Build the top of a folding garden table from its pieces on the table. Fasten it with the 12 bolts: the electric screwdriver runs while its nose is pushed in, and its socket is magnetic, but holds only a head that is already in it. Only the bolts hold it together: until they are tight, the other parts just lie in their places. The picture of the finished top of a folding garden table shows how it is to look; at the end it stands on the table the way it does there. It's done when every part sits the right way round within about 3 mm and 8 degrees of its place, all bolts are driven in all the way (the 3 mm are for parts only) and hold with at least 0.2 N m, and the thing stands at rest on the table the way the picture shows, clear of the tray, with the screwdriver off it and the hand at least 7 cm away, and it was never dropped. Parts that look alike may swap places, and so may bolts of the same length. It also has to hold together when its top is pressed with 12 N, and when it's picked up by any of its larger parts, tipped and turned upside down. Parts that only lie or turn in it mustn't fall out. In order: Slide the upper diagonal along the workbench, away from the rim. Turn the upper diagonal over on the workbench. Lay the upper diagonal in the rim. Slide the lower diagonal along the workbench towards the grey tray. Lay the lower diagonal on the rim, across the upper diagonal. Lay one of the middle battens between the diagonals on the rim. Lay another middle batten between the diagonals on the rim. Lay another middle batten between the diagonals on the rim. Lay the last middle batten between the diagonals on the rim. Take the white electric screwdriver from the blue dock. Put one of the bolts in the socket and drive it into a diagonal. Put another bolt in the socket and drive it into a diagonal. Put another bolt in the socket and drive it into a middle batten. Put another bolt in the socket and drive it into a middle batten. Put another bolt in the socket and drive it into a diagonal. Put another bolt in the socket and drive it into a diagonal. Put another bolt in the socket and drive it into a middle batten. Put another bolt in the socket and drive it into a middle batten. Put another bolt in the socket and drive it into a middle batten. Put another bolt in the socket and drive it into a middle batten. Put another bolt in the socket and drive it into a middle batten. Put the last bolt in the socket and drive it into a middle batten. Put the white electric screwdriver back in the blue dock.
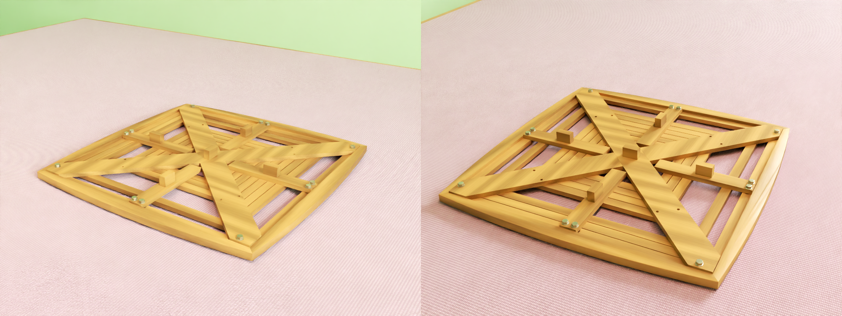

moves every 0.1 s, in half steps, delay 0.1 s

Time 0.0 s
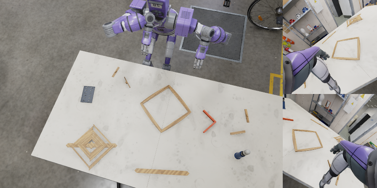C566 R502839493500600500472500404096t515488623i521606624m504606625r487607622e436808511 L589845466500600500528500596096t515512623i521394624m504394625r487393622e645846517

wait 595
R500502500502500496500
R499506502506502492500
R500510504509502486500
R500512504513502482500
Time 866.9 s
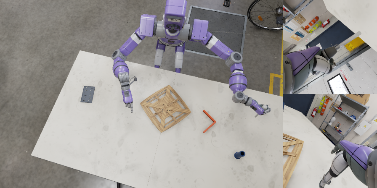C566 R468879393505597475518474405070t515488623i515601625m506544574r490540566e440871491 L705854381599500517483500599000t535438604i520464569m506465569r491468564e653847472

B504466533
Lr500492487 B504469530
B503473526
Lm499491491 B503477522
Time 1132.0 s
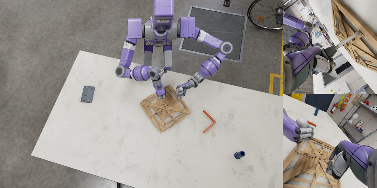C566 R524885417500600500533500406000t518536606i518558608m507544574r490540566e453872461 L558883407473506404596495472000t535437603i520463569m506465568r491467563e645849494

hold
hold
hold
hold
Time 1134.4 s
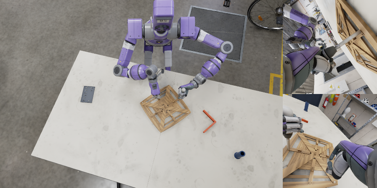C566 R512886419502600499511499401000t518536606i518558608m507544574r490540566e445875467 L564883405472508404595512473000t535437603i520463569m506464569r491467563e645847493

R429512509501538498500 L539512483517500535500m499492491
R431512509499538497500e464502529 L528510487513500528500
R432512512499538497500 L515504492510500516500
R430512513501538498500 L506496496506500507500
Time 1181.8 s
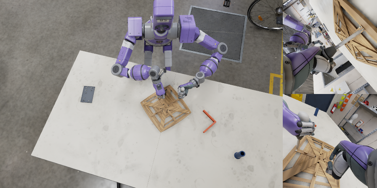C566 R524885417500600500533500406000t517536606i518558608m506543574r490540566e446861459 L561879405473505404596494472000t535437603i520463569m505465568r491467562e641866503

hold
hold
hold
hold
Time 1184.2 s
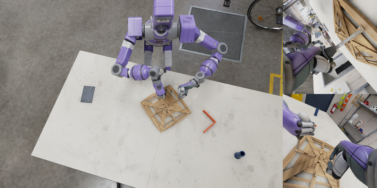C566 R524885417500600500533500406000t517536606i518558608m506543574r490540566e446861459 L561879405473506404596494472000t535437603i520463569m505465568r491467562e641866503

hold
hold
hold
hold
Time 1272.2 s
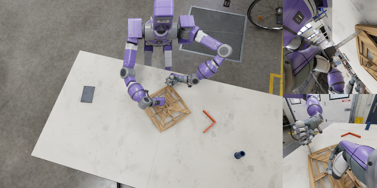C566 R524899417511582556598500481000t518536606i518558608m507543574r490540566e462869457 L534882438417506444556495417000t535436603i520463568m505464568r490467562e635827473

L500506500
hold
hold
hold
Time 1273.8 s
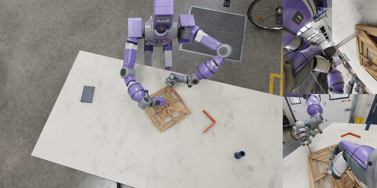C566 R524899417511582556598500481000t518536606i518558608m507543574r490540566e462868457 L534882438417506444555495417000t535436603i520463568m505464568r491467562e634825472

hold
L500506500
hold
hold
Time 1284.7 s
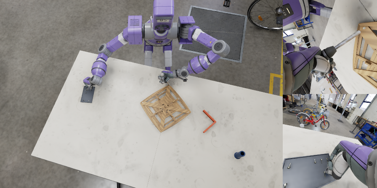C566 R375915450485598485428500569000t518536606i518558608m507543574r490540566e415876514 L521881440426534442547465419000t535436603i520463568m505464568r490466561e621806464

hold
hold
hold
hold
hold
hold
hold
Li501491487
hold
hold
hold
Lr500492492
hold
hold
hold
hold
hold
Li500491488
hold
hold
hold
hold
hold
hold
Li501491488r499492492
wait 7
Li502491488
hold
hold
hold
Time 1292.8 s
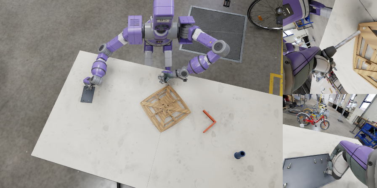C566 R375915450486598485428500569000t518536606i518558608m507543574r490540566e415876514 L521881440426534442547465419000t535436603i520463568m505464568r491466561e621806464

R497500496500482500500 Lm500491493
R493500497500472500500 Li500491488
R491500496500464500500
R491502496500462500500
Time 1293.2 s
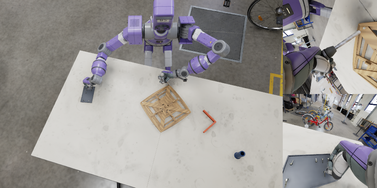C566 R374915450488598483418500558000t518536606i518558608m507543574r490540566e413874518 L521881440426534442547465419000t535436603i520463568m505464568r491466561e621806464

R491502496500462500500e485478537 Li501491488
R489500495500462500500
R489498495500462500500
R491500496498462499500
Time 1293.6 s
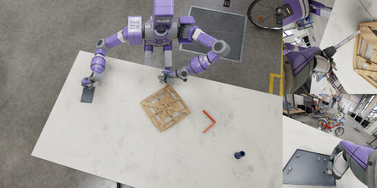C566 R372915448493598481406499533000t518536606i518558608m507543574r490540566e410870525 L521881440426534442547465419000t535436603i520463568m505464568r491466562e621806464

R491500496498462499500
R491498496500462500500
R491498496500462500500 Lr499493492
R492500494500462500500
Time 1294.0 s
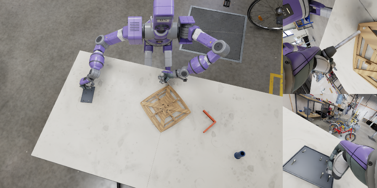C566 R371915448498598480400500510000t518536606i518558608m507543574r490540566e409868530 L521881440426534442547465419000t535436603i520463568m505464568r491466562e621806464

R489500495500462500500e495484524
R489500495499462502500
R489500495498462499500
R489500495498462499500
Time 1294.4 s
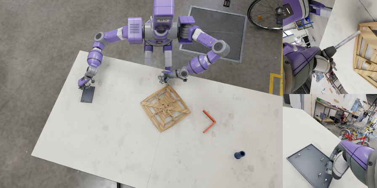C566 R369915446503598480402500482000t518536606i518558608m507543574r490540566e408865535 L521881440426534442547465419000t535436603i520463568m505464568r490467561e621806464

R489500495500462500500
R492500494500462500500
R492500494500462500500
R489500495500462500500 Li502491488
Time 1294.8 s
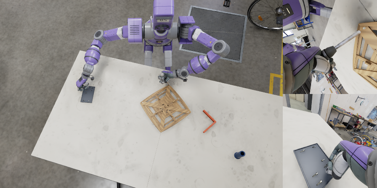C566 R367915445510598482412500452000t518536606i518558608m507543574r490540566e407861538 L521881440426534442547465419000t535436603i520463568m505464568r490467561e621806464

R489500495500462500500 Lr500492492
R490498493498462499500e488474492
R490498493500462500500
R491498496500468500500 Li501491488
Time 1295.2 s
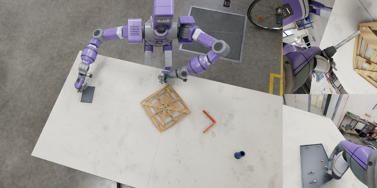C566 R365915444515598485428500430000t518536606i518558608m507543574r490540566e405856536 L521881440426534442547465419000t535436603i520463568m505464568r491467561e621806464

R493498497499474502500
R496500498497482501500
R498500499
hold
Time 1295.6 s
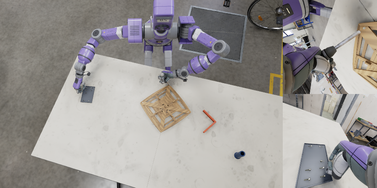C566 R364915443516598487441499419000t518536606i518558608m507543574r490540566e404855534 L521881440426534442547465419000t535436603i520463568m505464568r491467561e621806464

hold
hold
hold
hold
Lr499492493
hold
hold
hold
Li500491488
hold
hold
Li501491488
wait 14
Lr500493492
Li502491488
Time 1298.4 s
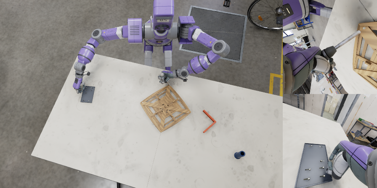C566 R364915443516598487441499419000t518536606i518558608m507543574r490540566e404855534 L521881440426534442547465419000t535436603i520463568m505464568r491466562e621806464

hold
hold
hold
Li501491488m500491493
hold
hold
Lr499492493
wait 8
Li500491488
R501502498t500499500i500501500
R512506493503504499500
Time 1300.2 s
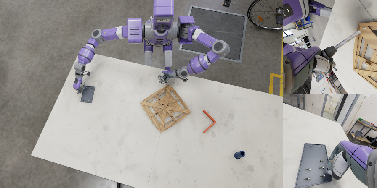C566 R364915443516598487441499419000t518536606i518558608m507543574r490540566e404855534 L521881440426534442547465419000t535436603i520463568m506464568r491466561e621806464

R525510485503510499500 Li501491488
R525514485
R514518489500504500500
R507518494
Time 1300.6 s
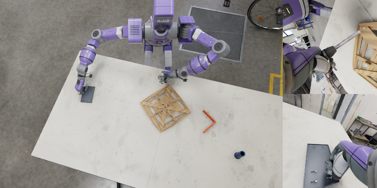C566 R368918440516598487437500422001t517535606i518559608m507544574r490540566e404855533 L521881440426534442547465419000t535436603i520463568m506464568r491466561e621806464

R503514499500502500500
R500508500
hold
hold
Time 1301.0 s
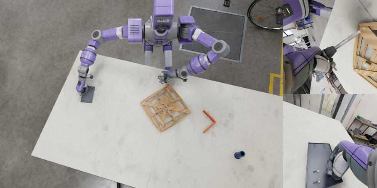C566 R369920440516598487436500423001t517535606i518558608m507544574r490540566e404856533 L521881440426534442547465419000t535436603i520463568m506464568r491466561e621806464

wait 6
R500502500
hold
Rt500503499i500498499m500500499r500500499
Rt501505498i501496498m500500497r500500497
hold
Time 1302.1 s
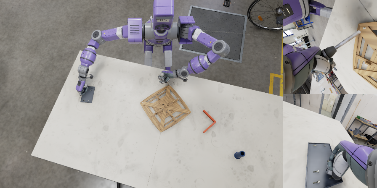C566 R369920440516598487437500423000t518536606i519557607m507544574r490540566e404856533 L521881440426534442547465419000t535436603i520463568m506464568r491466561e621806464

Rm500500497r500500497 Li502491488
Ri500498500m500500497r500500497
Rt500501500m500500497
R500500500t500502500i500498500m500500497r500500497 Li501491488
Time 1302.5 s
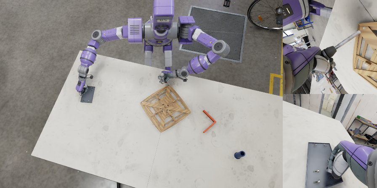C566 R369920440516598487436500423000t518539605i519554606m507544570r490540561e404856533 L521881440426534442547465419000t535436603i520463568m506464568r491466561e621806464

Rm500500497r500501497
R500502500m500500497
Ri500499500
Rt500501500r500501500
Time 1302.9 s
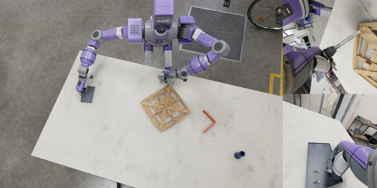C566 R369920440516598487436500423000t518540605i519554606m507544566r490541558e404856532 L521881440426534442547465419000t535436603i520463568m506464568r491466561e621806464

Rm500500501r500500501
Rt499500500i500500501m500500503r500500503
R502502501t499499500m500500504r500499503 Lm499491493
Rm500500504r500499503
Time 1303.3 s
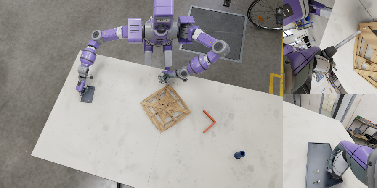C566 R369920440516598487436500423000t518540605i519554607m507544567r490541560e404856533 L521881440426534442547465419000t535436603i520463568m506464568r491466561e621806464

R500502500i500502500r500499502
Rt500499501m500500502r500500502
Rt500501500i500499500m500500502r500500502
Rt500504499i500496499m499500500r500501500
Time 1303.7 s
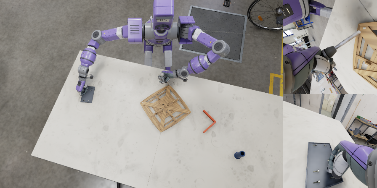C566 R369920440516598487436500423000t518539605i519555607m507543571r490541563e404856532 L521881440426534442547465419000t535436603i520463568m505464568r491466561e621806464

Rm500500497r500500497
Lm500491493
Rm500500497r500500497
Rm500500497r500501497
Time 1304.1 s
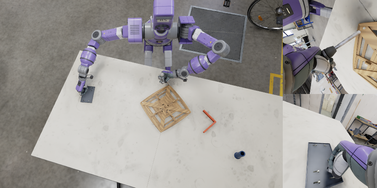C566 R369920440516598487436500423000t517540605i519553607m507544569r490541561e404856532 L521881440426534442547465419000t535436603i520463568m505464568r491466561e621806464

Rm500500497
Rm500500497r500501497
Rm500500497
Rm500501498r500501498e526562501 Li500491488r499493492
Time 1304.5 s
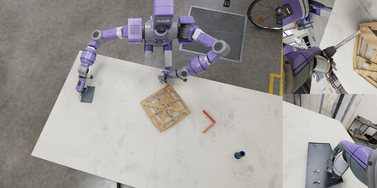C566 R369920440516598487436500423000t517540605i519553607m507544565r490542558e404856532 L521881440426534442547465419000t535436603i520463568m505464568r491466561e621806464

hold
Rt501504498i501496498m500501499 Lm500491493
Li501491488
hold
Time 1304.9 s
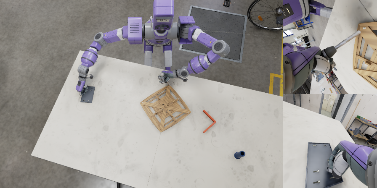C566 R369920440516598487436500423000t517541605i519553607m507545563r490543556e408864533 L521881440426534442547465419000t535436603i519463568m505464568r490467561e621806464

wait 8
Lr500492492
hold
hold
hold
hold
Li502491488m501491493
Rt500503499
hold
Li501491488
Lr499492493
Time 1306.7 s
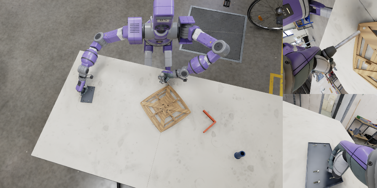C566 R369920440516598487436500423000t518540606i519553607m507545563r490543556e408864533 L521881440426534442547465419000t535436603i520463568m506464568r491467561e621806464

Lm499491493
hold
hold
hold
hold
hold
hold
hold
hold
hold
hold
Li500491488
hold
hold
Li501491488
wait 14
Rt501503499
hold
hold
Li502491488
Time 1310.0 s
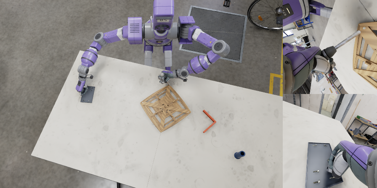C566 R369920440516598487436500423000t518540606i519553607m507545563r490543556e408864533 L521881440426534442547465419000t535436603i520463568m505464568r491466561e621806464

hold
hold
Li501491488
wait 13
Rt500503499
hold
hold
hold
Li500491488
hold
hold
Li501491488
hold
hold
hold
hold
hold
hold
hold
hold
hold
hold
hold
hold
Lr499493492
hold
hold
hold
Li502491488
hold
hold
Li501491488r500492492
hold
hold
hold
hold
hold
hold
hold
hold
Lr499492493
hold
hold
hold
hold
hold
hold
Li500491488
hold
hold
hold
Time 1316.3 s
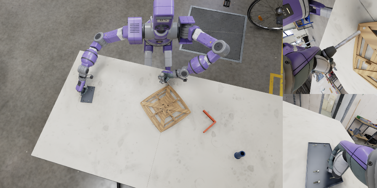C566 R369920440516598487436500423000t518540606i519553607m507545563r490543556e408864533 L521881440426534442547465419000t535436603i520463568m505464568r491466562e621806464

Li501491488
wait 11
Li502491488
R502500501 L501496498
R503488499 L501488494504498502500
R509476495498498499500 L501478483506492507500r500493492
R530472488493492497500i501496497 L504474469507484514500
R553478481490486493500 L504474453510480520500i501491488
